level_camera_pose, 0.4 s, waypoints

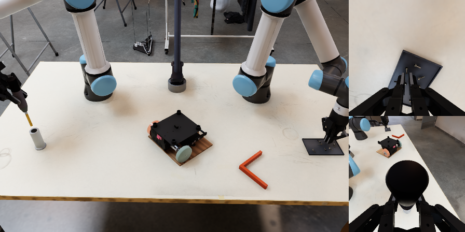R -591 665 893, 75 62 -21, -28 0 -96, 33. L 668 898 904, -3 100 -2, 39 -1 -92, 8. Camera 937, 0 65 76, 100 0 0
R352666473575562479472500404033 L667724476497600498539499408008

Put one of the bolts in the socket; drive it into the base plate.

R352666473575562479472500404023 L667727476497600498539499408009
